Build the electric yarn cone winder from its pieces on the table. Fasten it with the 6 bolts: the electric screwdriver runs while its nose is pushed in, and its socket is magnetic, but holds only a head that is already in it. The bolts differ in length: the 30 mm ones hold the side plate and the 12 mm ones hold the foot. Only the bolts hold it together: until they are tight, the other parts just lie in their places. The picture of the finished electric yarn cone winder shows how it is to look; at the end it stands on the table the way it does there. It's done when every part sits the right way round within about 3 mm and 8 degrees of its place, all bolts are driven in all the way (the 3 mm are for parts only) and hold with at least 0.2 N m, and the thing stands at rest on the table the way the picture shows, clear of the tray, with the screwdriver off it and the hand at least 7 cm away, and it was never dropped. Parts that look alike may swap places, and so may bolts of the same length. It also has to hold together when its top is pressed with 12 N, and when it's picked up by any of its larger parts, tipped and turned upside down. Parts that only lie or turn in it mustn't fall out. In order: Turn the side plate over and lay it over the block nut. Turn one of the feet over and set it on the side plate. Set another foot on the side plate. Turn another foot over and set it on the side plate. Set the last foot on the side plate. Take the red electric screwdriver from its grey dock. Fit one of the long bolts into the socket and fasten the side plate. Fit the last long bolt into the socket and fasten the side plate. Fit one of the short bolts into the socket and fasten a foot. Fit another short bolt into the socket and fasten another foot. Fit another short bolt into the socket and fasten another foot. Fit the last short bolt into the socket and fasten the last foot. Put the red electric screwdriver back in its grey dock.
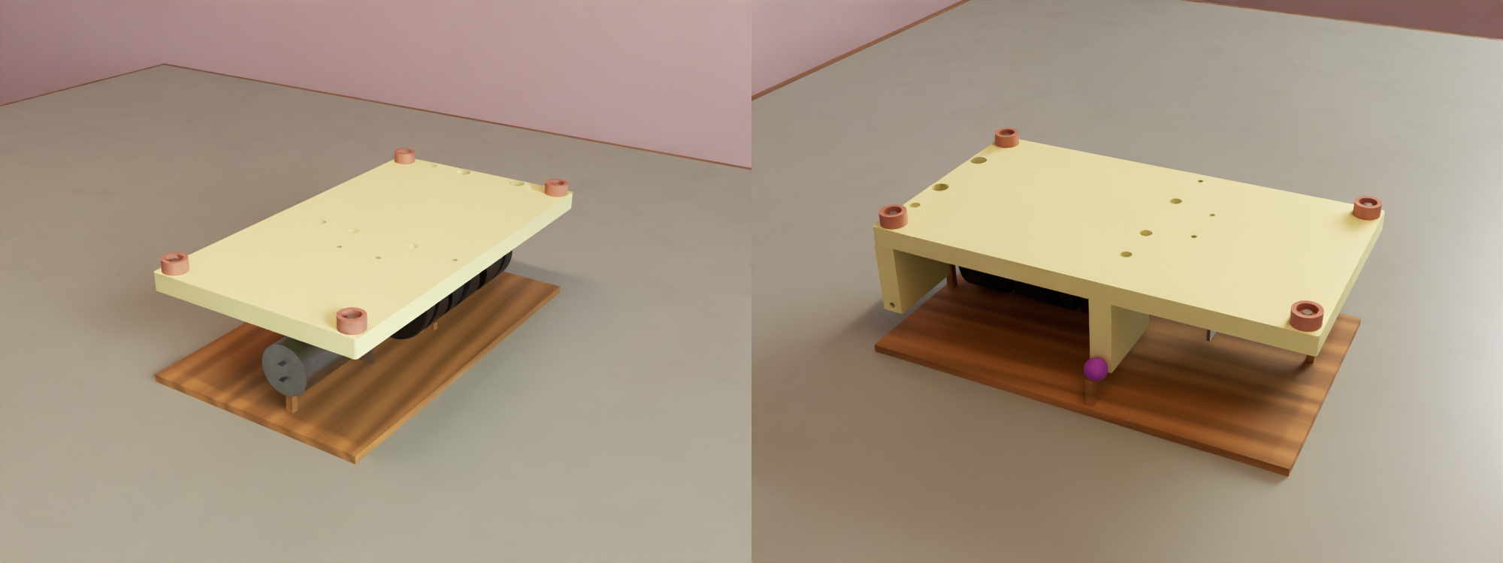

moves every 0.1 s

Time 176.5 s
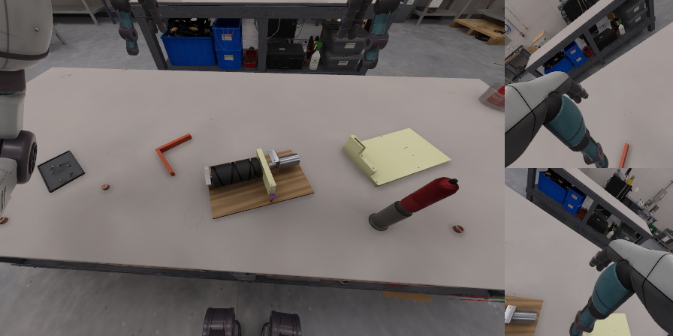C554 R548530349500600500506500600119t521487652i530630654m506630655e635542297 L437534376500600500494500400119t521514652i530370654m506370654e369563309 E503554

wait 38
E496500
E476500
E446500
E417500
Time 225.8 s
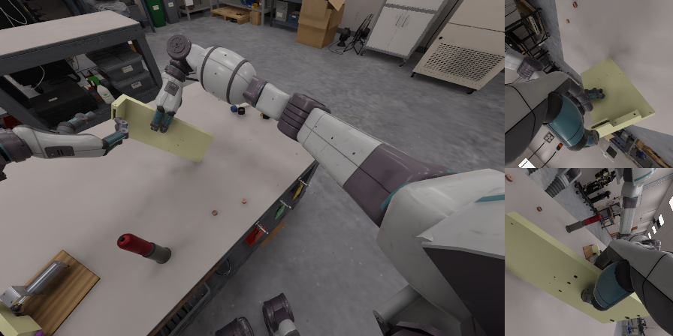C554 R416601377443581488504488401008t522544653i530572654m506573654e534577354 L394577351492513599412452499042t521474653i530411654m506411654e344578194 E476554

R504462500e502482506 L504510482491481498500
R503456498 L503515483491481498500
R501456498 L503515485492482498500
R501461498 L501512489493486498500
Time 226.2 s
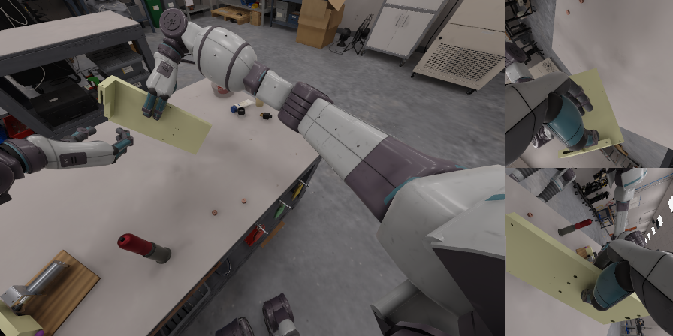C554 R417586377443581488504488401008t523544653i530572654m506573654e534571356 L394584344468525591413453483042t521474653i530411654m506411654e344577192 E476554

R501462499e498481506 L500510493495491499500
R502468500 L500505496498495500500
R501477499
R501487499
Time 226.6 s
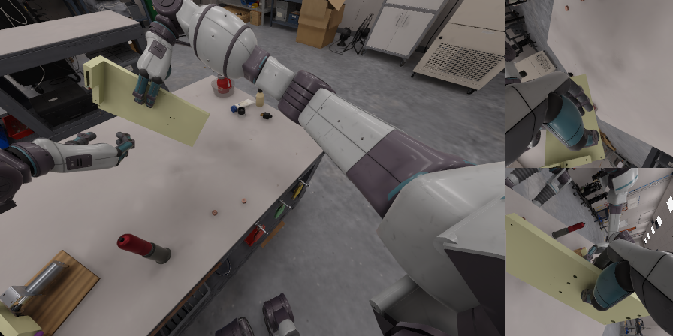C554 R417575377443581488504488401008t523544653i530572654m506573654e534565358 L394586343463528589414453478042t521474653i530411654m506411654e344579193 E476554

hold
L500500500
hold
hold
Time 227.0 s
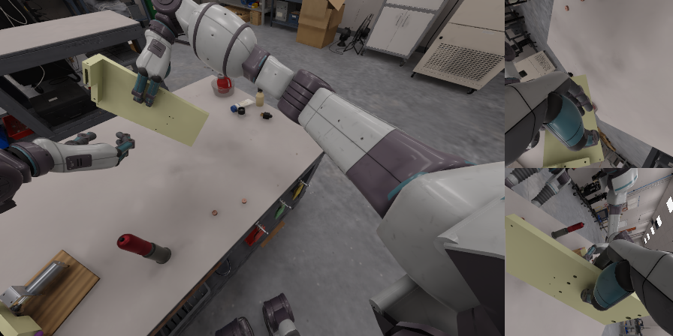C554 R417575377443581488504488401008t523544653i530572654m506573654e534565358 L394586343463528589414453479042t521474653i530411654m506411654e345579193 E476554

hold
hold
hold
hold
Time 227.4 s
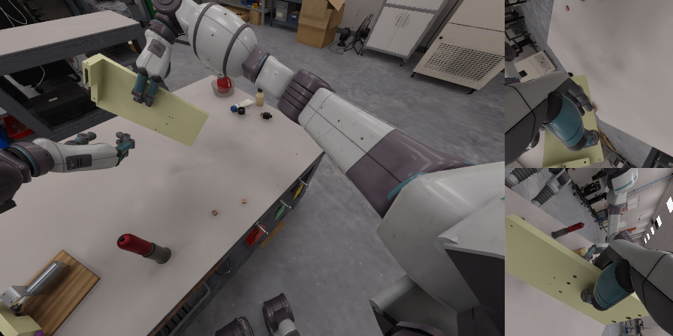C554 R417575377443581488504488401008t523544653i530572654m506573654e534565358 L394586343463528589414453479042t521474653i530411654m506411654e344579193 E476554

R501497500500500499500
hold
R501497499
hold
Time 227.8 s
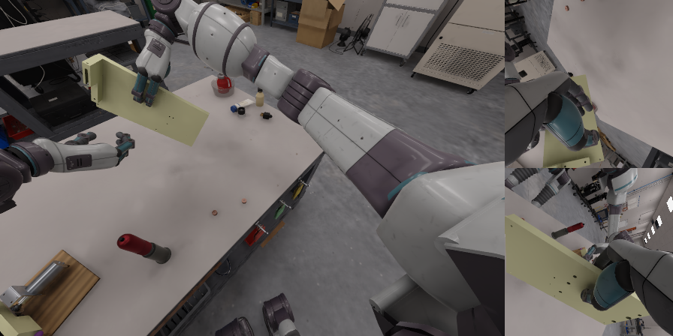C554 R417575377443582488504488401008t523544653i530572654m506573654e533564358 L394586343463528589414453479042t521474653i530411654m506411654e344579193 E476554

hold
hold
hold
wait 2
Rt501522492
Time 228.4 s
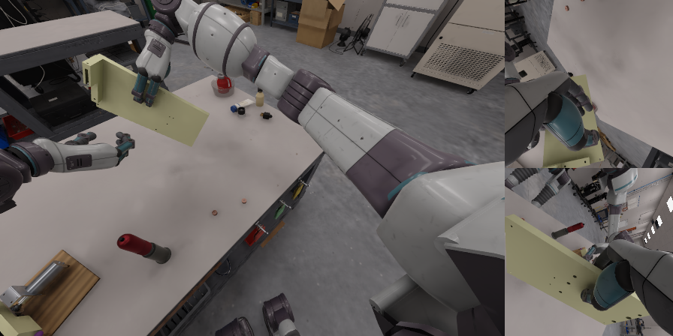C554 R417575377443582488504488401008t523544653i530572654m506573654e534564358 L394586343463528589414453479042t521474653i530411654m506411654e344579193 E476554

hold
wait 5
Rt500522492
hold
hold
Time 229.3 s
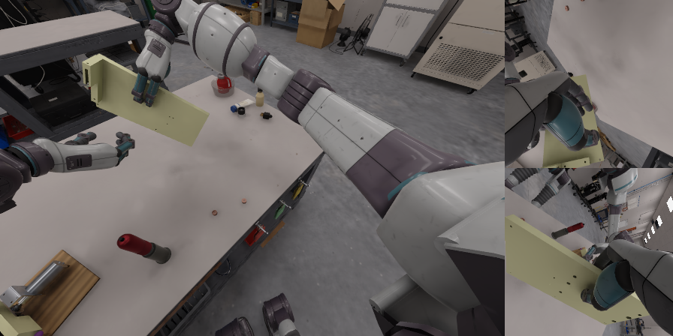C554 R417575377443582488504488401008t522544653i530572654m506573654e534564358 L394586343463528589414453479042t521474653i530411654m506411654e344579193 E476554

hold
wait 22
R500495500
R500490500
R500482500
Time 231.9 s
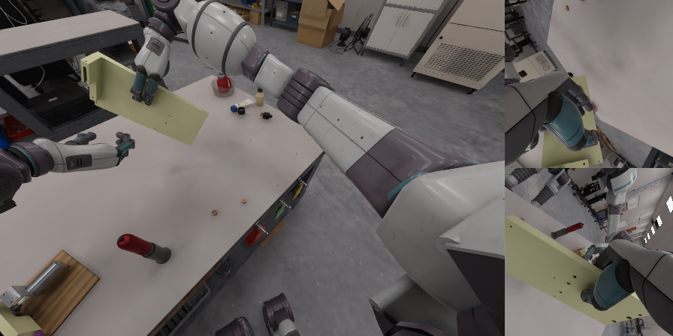C554 R417573377443582488504488401008t522544653i530572654m506573654e533564358 L394586343463528589414453479042t521474653i530411654m506411654e344579193 E476554

R500474499
R500472499
R500477500e498487502
R500486501
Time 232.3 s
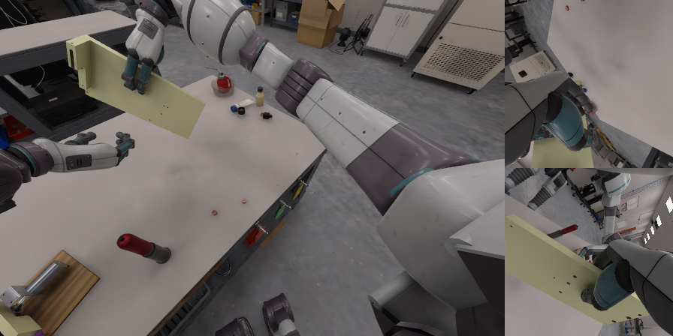C554 R417564377443582488504488401008t522544653i530572654m506573654e531559359 L394586343463528589414453479042t521474653i530411654m506411654e344579193 E476554

hold
R501496500
hold
Rt499522492
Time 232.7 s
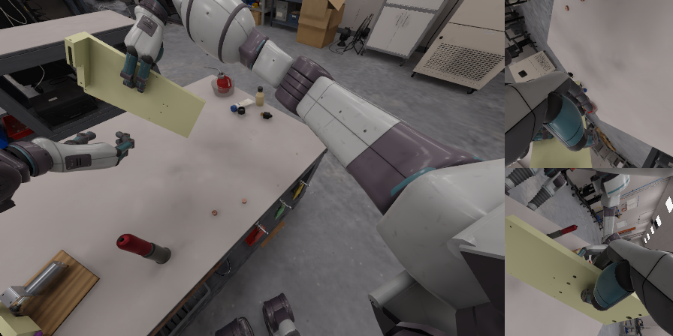C554 R417563377443582488504488401008t522544653i530572654m506573654e531558359 L394585343463528589414453479042t521474653i530411654m506411654e344579193 E476554

hold
hold
hold
hold
hold
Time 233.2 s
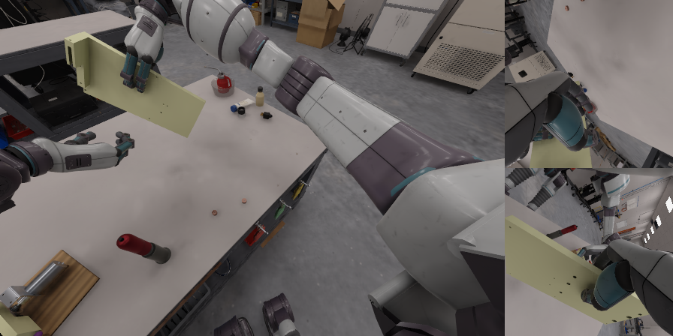C554 R417564377443582488504488401008t522544653i530572654m506573654e531558359 L394585343463528589414453479042t521474653i530411654m506411654e344579193 E476554

hold
B498502501
B496506502
B494509503
B492512503
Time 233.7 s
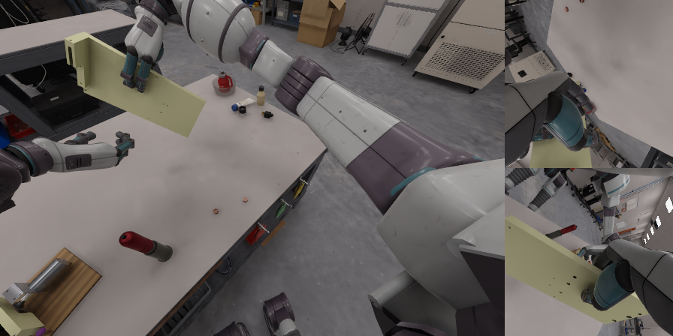C554 R417564377443581488504488401008t522544653i530572654m506573654e531558358 L393585343463528588414453479042t521474653i530411654m506411654e344579193 E476554

B490515504
B487519505
B485521507
B484524507
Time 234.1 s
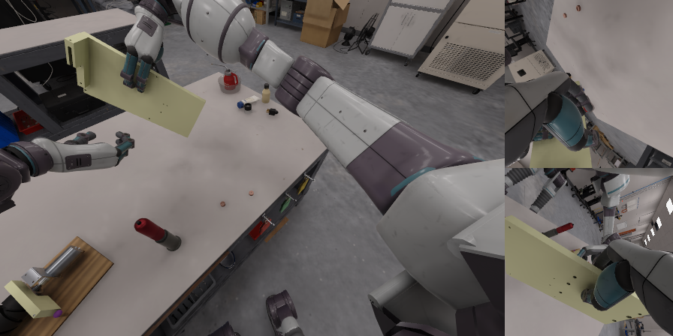C554 R417564377443581488504488401008t522544653i530572654m506573654e531558358 L394585343463528589414453479042t521474653i530411654m506411654e344579193 E476554

B482526508
B480529509
B478531510
B477533510
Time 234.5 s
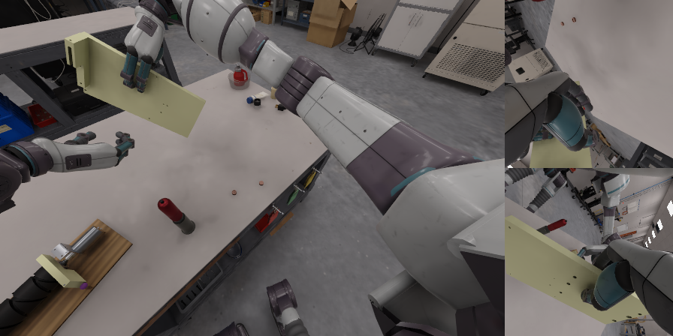C554 R417564377443581488504488401008t522544653i530572654m506573654e531558358 L394585343463528589414453479042t521474653i530411654m506411654e344579193 E476554

B476535510
B475537511
B473539512
B472540512
